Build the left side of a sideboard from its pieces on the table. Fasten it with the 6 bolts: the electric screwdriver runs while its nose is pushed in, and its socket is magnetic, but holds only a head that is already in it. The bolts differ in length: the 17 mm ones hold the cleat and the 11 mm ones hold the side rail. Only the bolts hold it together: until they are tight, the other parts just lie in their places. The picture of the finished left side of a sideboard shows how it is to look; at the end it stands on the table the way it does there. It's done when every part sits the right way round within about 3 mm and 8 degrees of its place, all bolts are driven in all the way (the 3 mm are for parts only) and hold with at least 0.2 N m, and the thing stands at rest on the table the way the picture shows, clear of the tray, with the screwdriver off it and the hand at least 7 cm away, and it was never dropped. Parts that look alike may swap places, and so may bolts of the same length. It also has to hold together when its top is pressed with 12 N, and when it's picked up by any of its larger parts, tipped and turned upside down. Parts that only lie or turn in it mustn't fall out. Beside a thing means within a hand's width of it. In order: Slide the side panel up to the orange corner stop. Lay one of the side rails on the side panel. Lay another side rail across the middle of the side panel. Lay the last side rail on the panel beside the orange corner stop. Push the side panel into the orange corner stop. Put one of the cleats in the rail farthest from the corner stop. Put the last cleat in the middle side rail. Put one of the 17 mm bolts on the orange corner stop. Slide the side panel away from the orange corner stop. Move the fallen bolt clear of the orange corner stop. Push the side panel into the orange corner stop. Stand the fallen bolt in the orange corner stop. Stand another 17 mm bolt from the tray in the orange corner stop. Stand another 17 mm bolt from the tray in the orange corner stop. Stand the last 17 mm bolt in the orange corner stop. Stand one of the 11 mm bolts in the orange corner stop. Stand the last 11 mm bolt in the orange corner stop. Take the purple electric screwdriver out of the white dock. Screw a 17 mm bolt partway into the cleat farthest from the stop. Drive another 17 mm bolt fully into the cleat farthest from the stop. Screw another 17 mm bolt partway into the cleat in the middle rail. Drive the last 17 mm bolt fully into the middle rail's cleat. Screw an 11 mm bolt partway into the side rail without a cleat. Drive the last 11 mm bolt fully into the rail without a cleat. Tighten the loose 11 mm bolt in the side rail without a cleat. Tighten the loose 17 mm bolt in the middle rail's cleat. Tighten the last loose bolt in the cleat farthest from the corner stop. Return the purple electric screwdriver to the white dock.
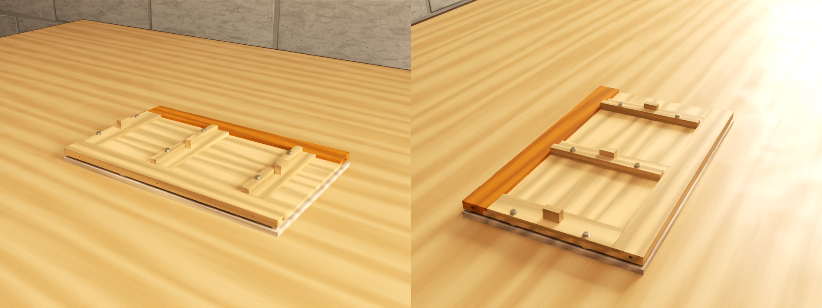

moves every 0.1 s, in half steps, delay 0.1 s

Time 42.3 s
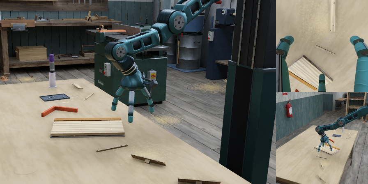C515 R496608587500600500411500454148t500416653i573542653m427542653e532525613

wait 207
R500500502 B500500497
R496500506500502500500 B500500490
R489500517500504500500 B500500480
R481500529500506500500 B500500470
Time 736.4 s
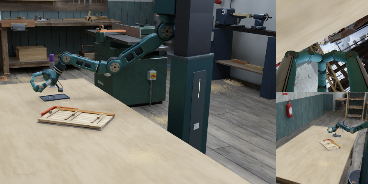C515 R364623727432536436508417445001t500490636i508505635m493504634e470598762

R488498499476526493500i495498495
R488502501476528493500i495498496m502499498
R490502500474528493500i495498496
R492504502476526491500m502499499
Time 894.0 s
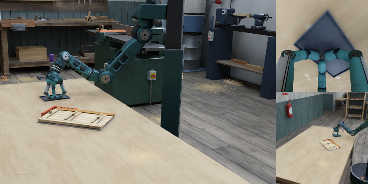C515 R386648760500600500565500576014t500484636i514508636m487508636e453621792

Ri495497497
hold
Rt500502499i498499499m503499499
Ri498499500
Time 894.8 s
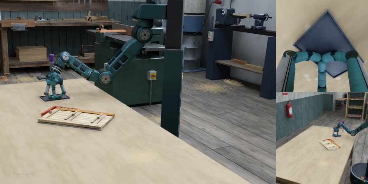C515 R386648760500600500565500576003t500488634i508505634m492505634e453621792

hold
Rt500501500
Rm502499499
hold
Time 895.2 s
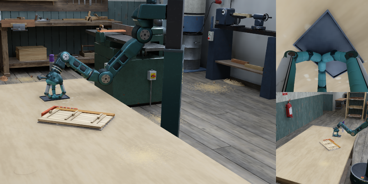C515 R387648760500600500565500576002t500490635i508504634m492505634e453621792

Rm503499499
hold
hold
Rt500502500i498499500
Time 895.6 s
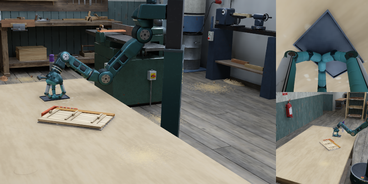C515 R387648760500600500565500576002t500490635i508504634m492504634e453621792

hold
Rt500502499
Ri498499499m503498498
Ri497499498m504498497
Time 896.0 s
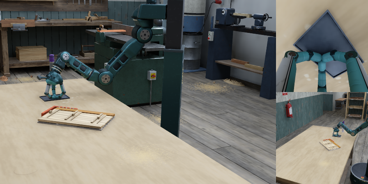C515 R386648760500600500565500576002t500490635i507504635m492505635e453621792

hold
hold
hold
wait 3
R500500500
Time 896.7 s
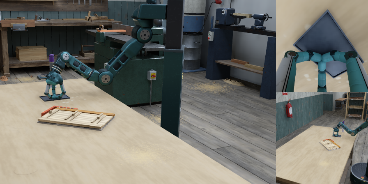C515 R386648760500600500565500576001t500490635i507504634m492504635e453621792

R500498500
R498494498
R500484496
R502474496500498502500i498499499m504498497
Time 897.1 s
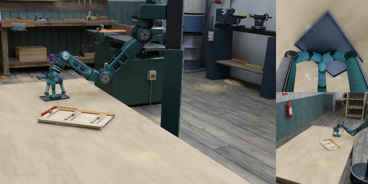C515 R386647760500600500565500576001t500490635i507504634m492504635e453621791

R507466486500494502500
R513462469502488504500
R524466449504480506500
R537474432506474508500
